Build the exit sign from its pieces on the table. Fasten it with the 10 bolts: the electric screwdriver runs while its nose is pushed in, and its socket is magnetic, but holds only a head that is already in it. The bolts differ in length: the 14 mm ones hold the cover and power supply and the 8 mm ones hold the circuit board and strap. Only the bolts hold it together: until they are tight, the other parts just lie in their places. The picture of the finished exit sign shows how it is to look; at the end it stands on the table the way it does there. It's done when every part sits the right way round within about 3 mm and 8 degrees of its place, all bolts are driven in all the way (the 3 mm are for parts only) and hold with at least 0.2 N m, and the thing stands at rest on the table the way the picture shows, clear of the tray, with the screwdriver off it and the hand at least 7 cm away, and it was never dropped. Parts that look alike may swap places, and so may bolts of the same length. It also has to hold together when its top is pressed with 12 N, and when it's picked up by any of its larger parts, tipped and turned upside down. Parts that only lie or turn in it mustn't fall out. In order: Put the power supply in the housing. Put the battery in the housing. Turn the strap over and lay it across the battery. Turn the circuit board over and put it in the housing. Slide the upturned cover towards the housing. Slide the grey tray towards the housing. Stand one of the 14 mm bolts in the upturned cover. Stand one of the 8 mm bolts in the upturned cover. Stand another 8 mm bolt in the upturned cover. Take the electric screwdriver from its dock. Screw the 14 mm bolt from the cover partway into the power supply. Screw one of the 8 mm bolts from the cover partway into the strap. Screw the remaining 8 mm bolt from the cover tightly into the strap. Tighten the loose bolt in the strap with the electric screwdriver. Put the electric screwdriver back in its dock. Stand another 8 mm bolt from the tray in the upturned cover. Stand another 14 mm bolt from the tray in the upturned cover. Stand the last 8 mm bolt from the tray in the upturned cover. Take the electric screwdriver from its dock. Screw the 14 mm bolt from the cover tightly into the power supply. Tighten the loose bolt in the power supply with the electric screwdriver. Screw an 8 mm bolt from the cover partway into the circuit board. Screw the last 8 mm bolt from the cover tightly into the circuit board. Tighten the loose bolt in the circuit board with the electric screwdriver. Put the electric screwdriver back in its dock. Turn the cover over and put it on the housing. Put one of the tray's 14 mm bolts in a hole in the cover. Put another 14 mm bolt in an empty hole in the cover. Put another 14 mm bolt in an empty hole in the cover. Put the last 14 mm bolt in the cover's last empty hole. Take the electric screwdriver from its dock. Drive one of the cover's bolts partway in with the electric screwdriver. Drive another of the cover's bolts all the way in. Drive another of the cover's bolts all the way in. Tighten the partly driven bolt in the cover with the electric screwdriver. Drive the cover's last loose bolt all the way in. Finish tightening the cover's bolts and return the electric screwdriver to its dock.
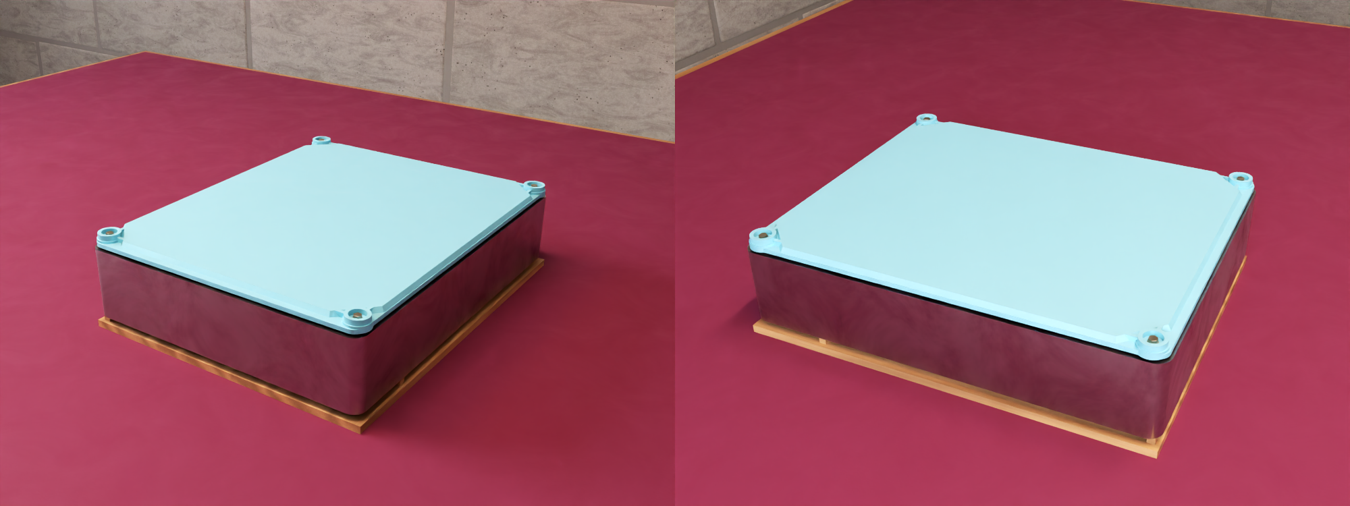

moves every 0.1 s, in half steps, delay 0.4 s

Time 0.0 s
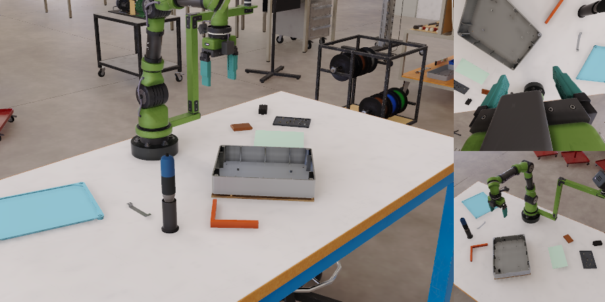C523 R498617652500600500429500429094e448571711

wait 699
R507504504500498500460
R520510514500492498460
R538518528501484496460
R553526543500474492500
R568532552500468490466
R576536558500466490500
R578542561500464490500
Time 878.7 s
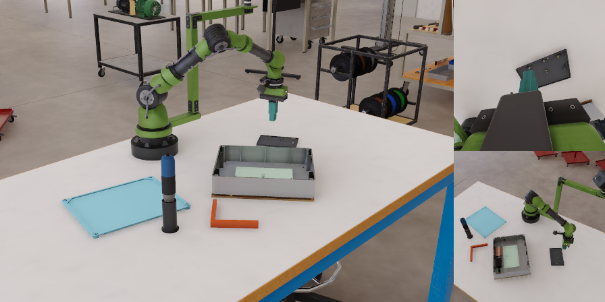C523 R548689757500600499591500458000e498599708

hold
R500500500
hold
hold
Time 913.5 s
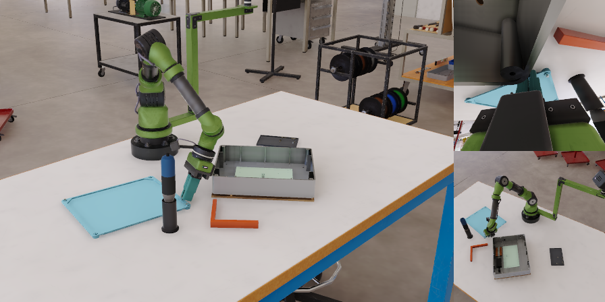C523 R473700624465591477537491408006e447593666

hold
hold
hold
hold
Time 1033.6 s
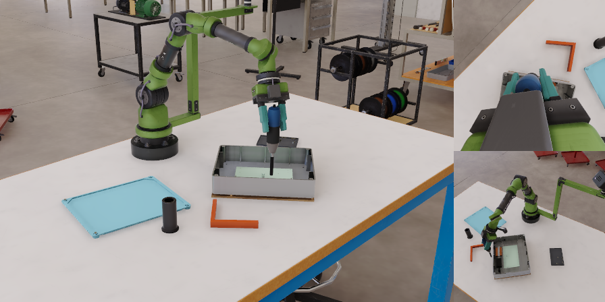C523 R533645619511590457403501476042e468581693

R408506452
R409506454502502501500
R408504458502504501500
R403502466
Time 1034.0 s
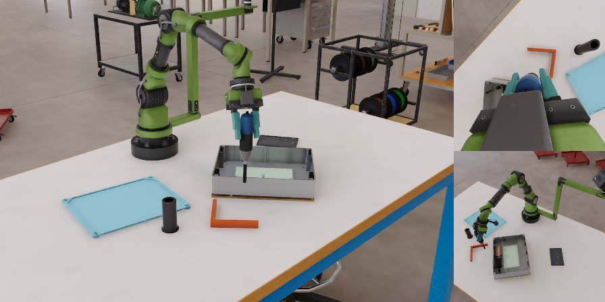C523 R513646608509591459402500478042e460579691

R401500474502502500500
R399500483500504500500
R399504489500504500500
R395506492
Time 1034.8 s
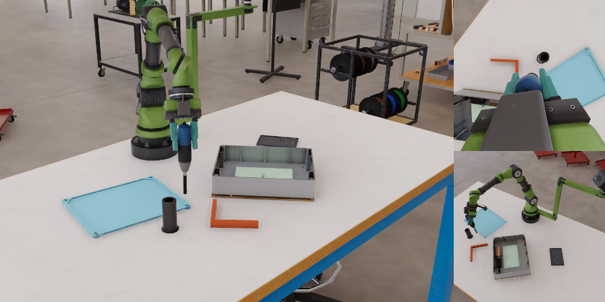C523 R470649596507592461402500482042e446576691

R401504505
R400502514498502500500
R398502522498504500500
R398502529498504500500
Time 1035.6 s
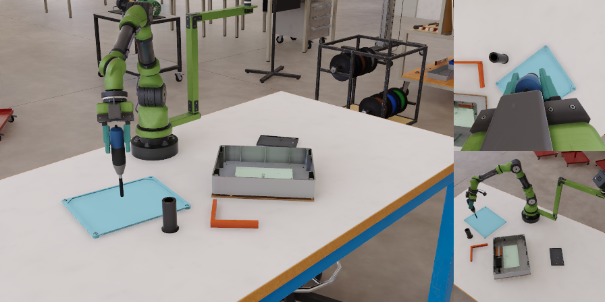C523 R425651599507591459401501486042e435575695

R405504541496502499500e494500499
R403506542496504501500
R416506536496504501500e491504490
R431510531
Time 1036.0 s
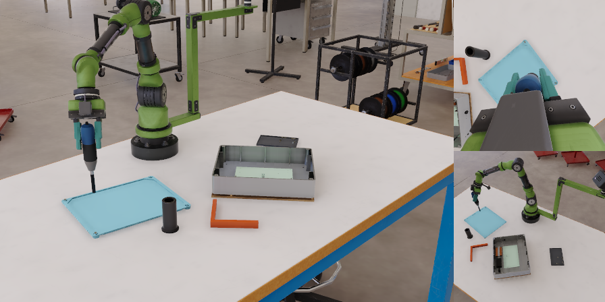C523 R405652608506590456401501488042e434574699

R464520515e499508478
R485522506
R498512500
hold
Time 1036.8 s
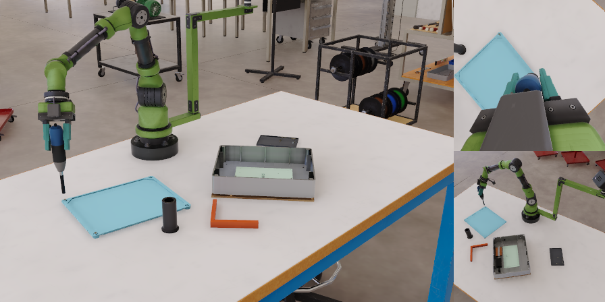C523 R385657616505589454400500491042e432575694

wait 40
R500502502
R501510504
R499514506
R499516506
R501514506
hold
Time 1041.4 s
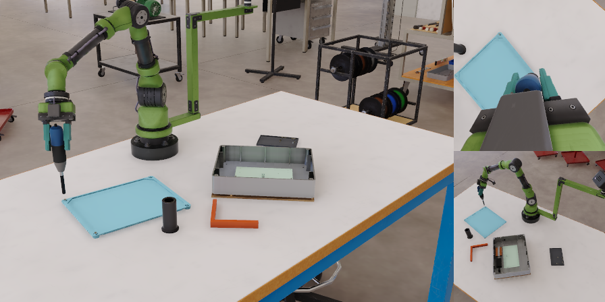C523 R385658617505589454400500491042e432575694

hold
hold
hold
hold
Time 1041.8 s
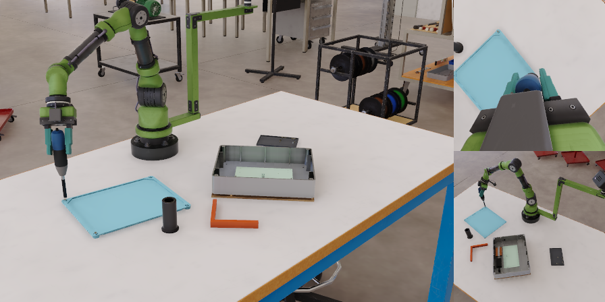C523 R385661618505589454400500491042e431576694

hold
R500502500
R498506500
R498508500
R500508500
R500506502
R500508502
R500508502
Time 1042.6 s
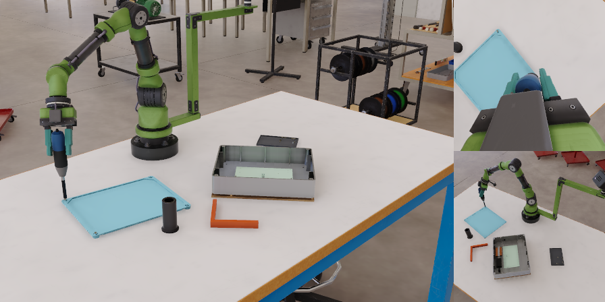C523 R385662618504589454400500491042e431576693

R501510504500500500500
R501512504
R503514503
R502514501
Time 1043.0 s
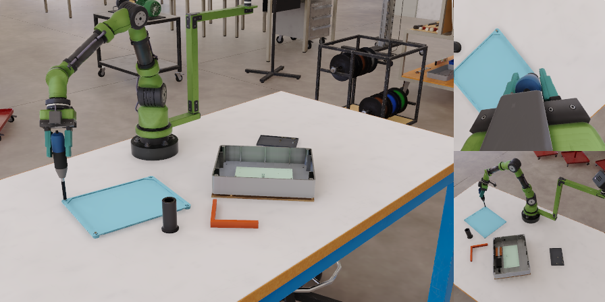C523 R385663618505589454400500491042e431576693

R502508501
hold
hold
hold
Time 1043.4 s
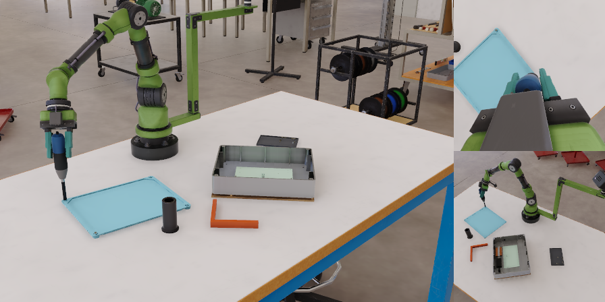C523 R385664618504588453400500491041e431576693

hold
hold
hold
hold
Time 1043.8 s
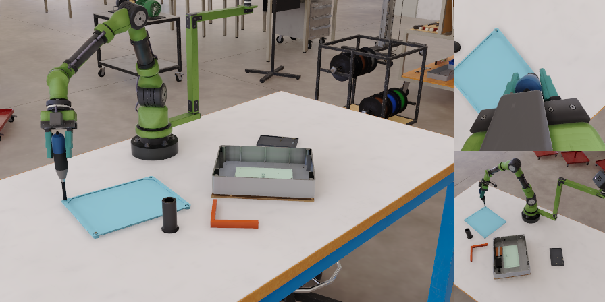C523 R385664618504588453400500491041e431576693

hold
R502504500
R502500500
R501494498
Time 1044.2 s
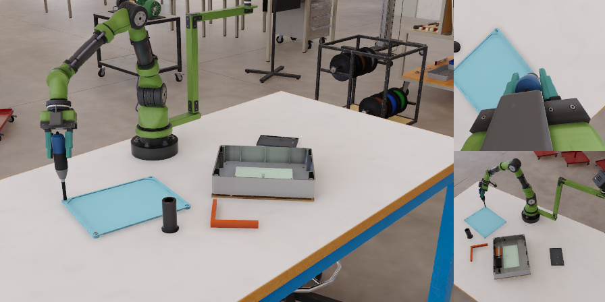C523 R385664618504588453400500491041e431576693

R501488498
R501482498
R500476498
R500476500
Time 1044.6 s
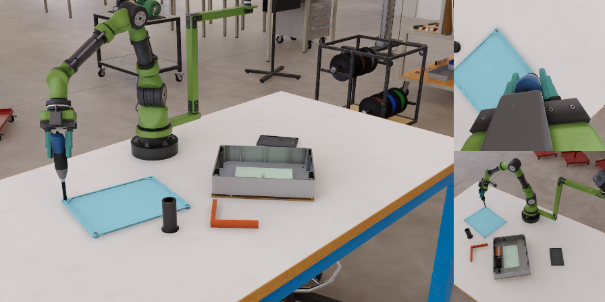C523 R385663618504588453400500491041e431576693

R500478500
R498482500
R498486500
hold
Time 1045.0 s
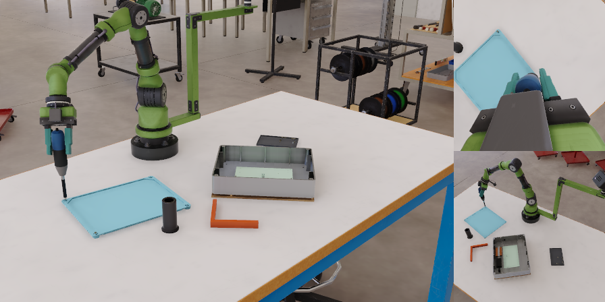C523 R385660618505589454400501491041e431575694

hold
hold
hold
hold
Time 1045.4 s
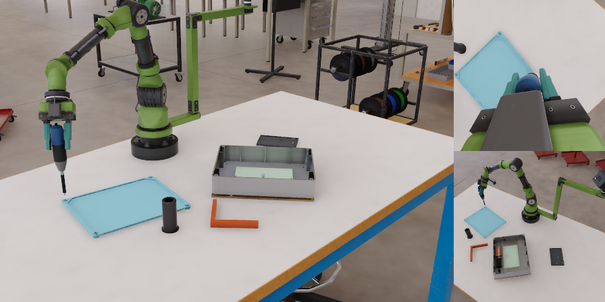C523 R385657618505589454400501491041e432575695

hold
hold
hold
hold
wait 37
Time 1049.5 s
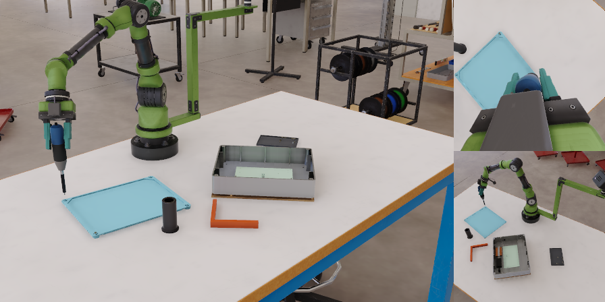C523 R385657618505589454400500491041e432575695

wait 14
R500494500
R500482502
R500464502
R502440501
R506420499
R529422493500498500500
R557436488502498500500
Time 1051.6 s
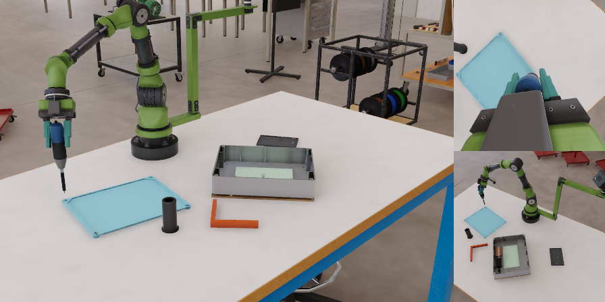C523 R385653618505589454400501491041e432574697

R583464484502498500500
R597488483502496500500
R604496481504496499500
R602494480504496499500
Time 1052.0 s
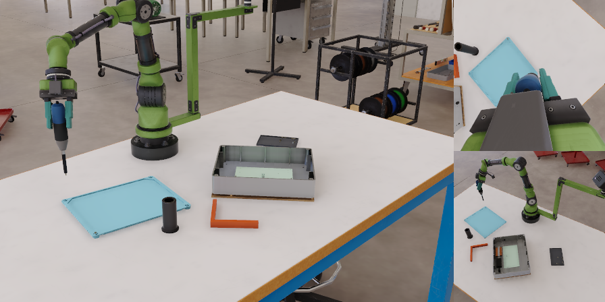C523 R391638617505589455400501490041e435572704

R601494482504496499500
R600496486504496499500
R601496492502496500500
R602498498502496501500
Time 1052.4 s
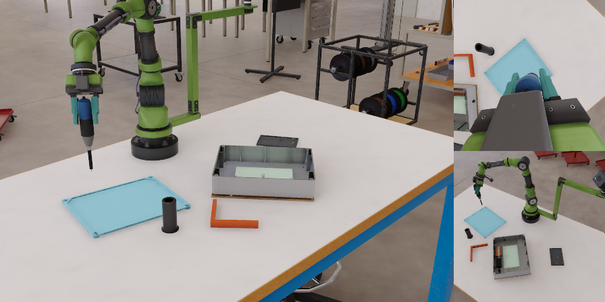C523 R413636613506590457401501488041e437571709

R604498504502496501500
R604500512500496500500
R597502518500496498500
R594504523500496500500
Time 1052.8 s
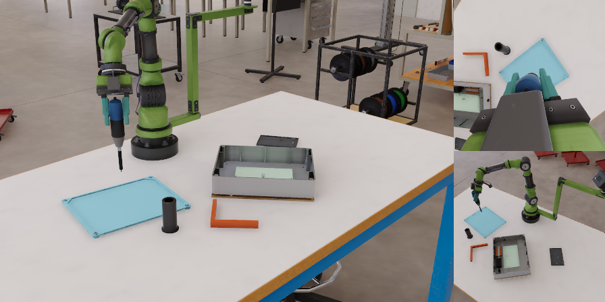C523 R435636611507591459401501485041e439571710

R594502525500496500500
R599500528500496500500
R598496532498496500500
R596494539498496500500
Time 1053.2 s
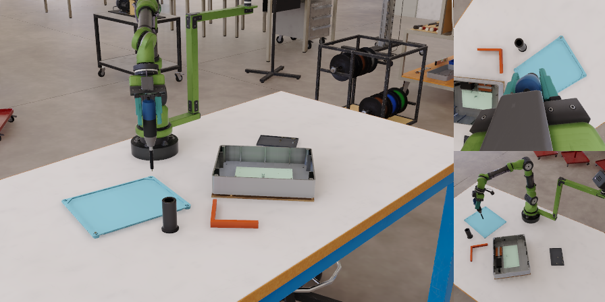C523 R456637614508591459402500482041e440571713

R594492548498494499500
R589494555
R584496560498496499500
R583498564498496499500
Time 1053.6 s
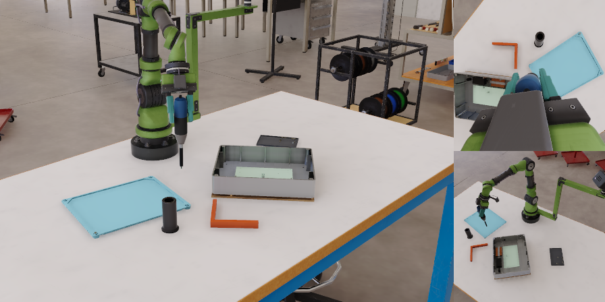C523 R478637621508591459402500480041e442571715

R581500563495496497500
R577502556495496497500
R565508546498496499500
R550518537
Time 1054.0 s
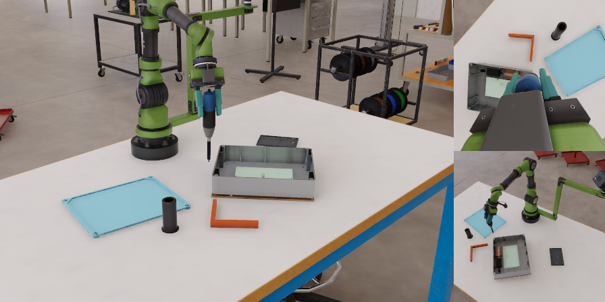C523 R497636634510590457403500476041e442570717

R530536522500498498500
R510550506
R502554500
R500552500
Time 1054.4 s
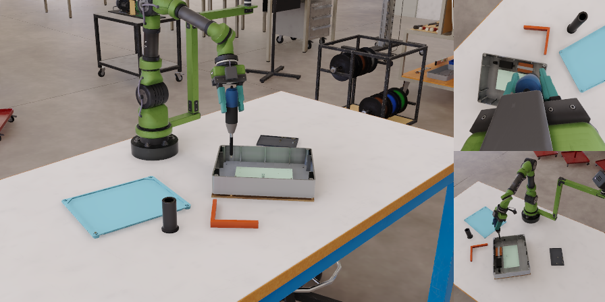C523 R511638644513588455403501474041e444571717

R500542502
R500530502
R500516502
hold
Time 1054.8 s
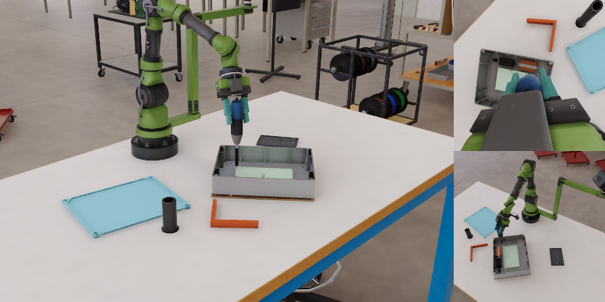C523 R512650645514588455404502474041e447571714

R500498500
hold
hold
hold
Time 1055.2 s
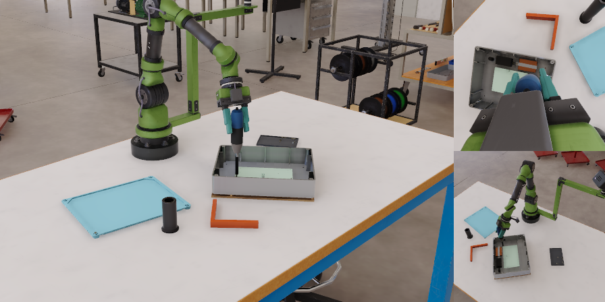C523 R513655645514588455404501474041e448571713

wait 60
R500500500
R498504500
R497508503499500502500
R497508503
R499508502500500500500
R497508503
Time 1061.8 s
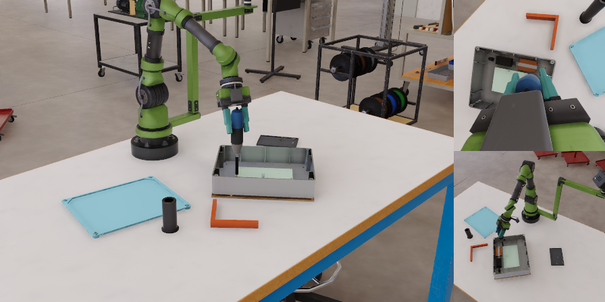C523 R513655645514588455404502474041e448571713

R497506503
R498502500
R500502500
R500504500
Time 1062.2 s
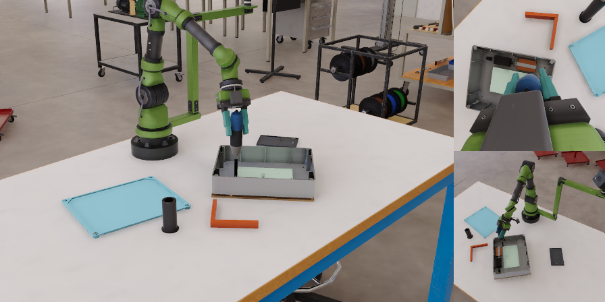C523 R512657645513588455404501474041e449571713

hold
R500498500
R498498500
hold
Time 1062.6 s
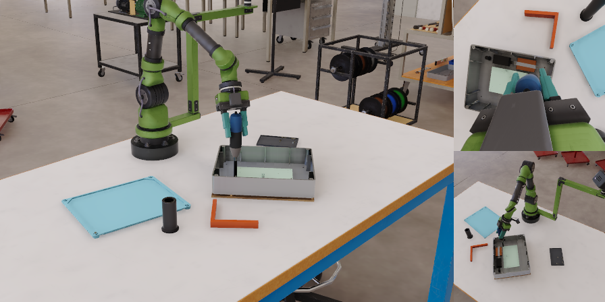C523 R512658645513588455404501474041e449571713

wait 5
R500498502
R502500501
hold
R502500501
hold
hold
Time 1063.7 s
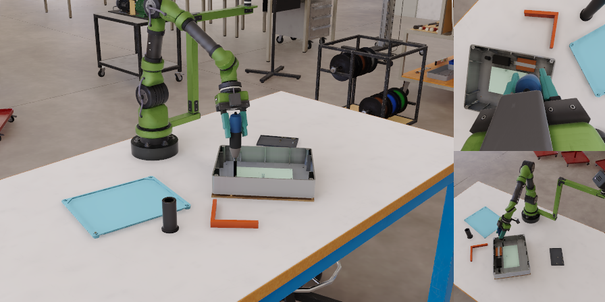C523 R512658646513588455403501474041e449571713

hold
hold
R502500500
R504500499
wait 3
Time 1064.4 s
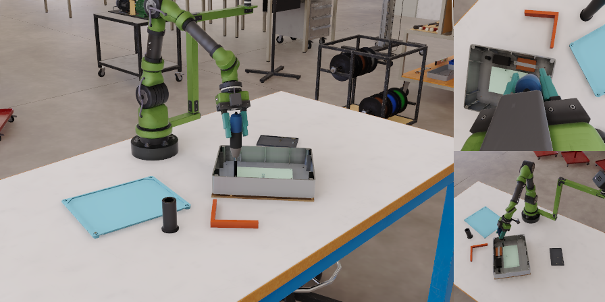C523 R512658646513588455404500474041e449571713

R500498500
hold
hold
hold
R500498500
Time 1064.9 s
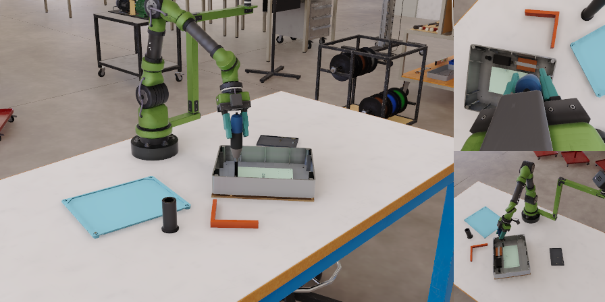C523 R512659646513588455404501474041e449571712

R500500500
hold
R500502498
R500502498
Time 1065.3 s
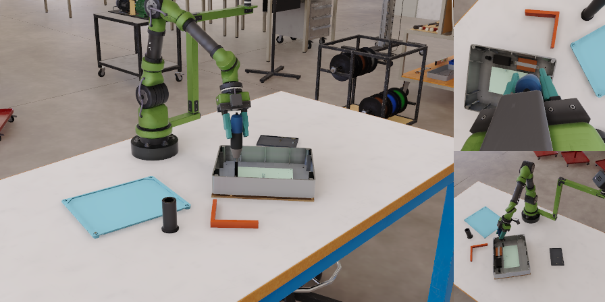C523 R512659646513588455404501474041e449571712

R498502500
R500498500
R500498500
hold
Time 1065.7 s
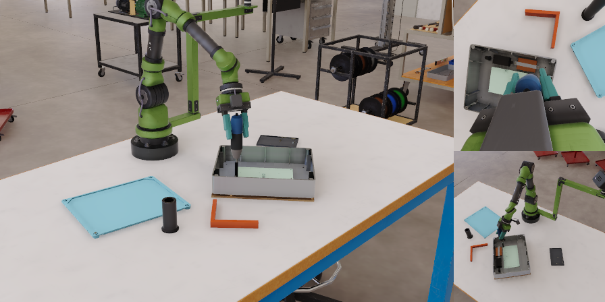C523 R512659645513588455404501474041e450572712

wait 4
R498498500
R499500502
R497500503
R499500502
hold
hold
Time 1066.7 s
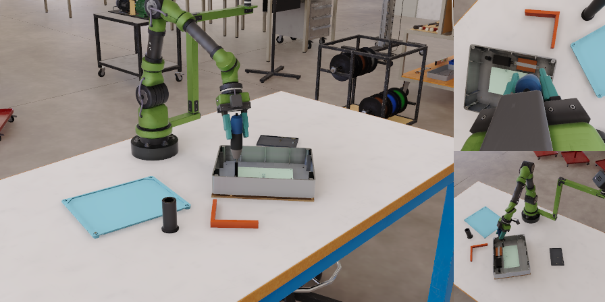C523 R512659645513588455404501474041e449571712

hold
hold
hold
R500500500
R498502500
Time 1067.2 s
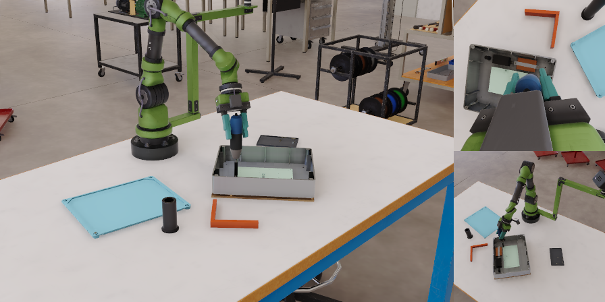C523 R512659646513588455404501474041e449571712

R498504500
R498508500
R498508500
R498508500
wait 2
R498506500
hold
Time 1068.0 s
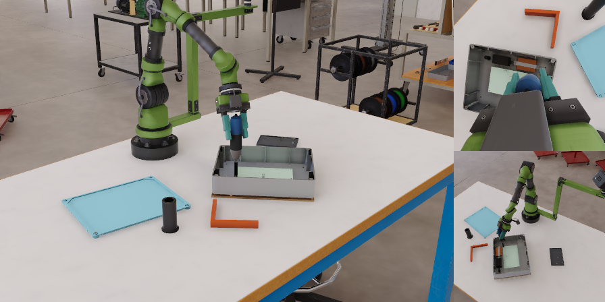C523 R512660646514588455404501474041e449571712

hold
hold
hold
hold
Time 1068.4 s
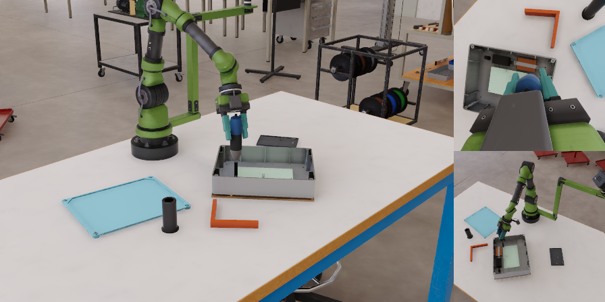C523 R512660646514588455404501474041e449571712

R500502500
R501496498
R501490498
R501484498
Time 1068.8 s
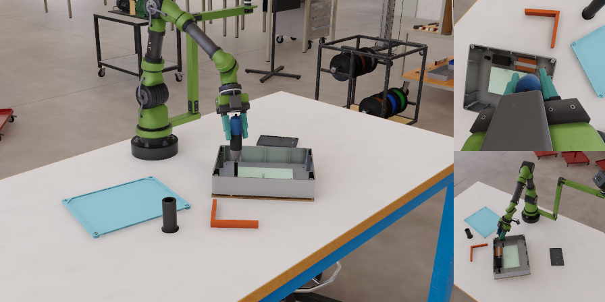C523 R512660646514588454404501474041e449571712

R500476500
R499474502
R500476502
R500480502
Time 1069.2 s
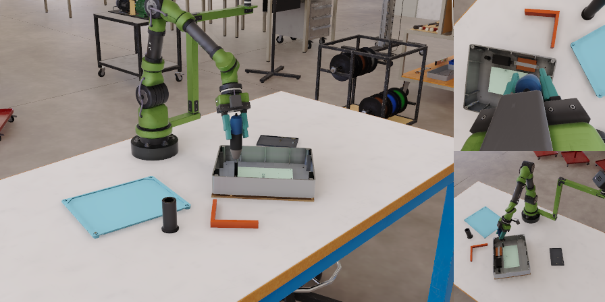C523 R512659645513588455403501474041e449571712

R500488502
hold
hold
hold
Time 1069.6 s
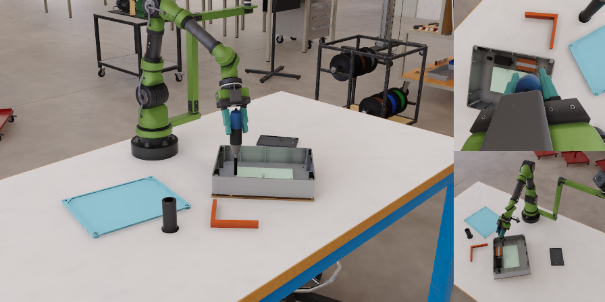C523 R512654646513588455403501474041e447571714

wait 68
R500490500
R500482500
R500474500
R498468499
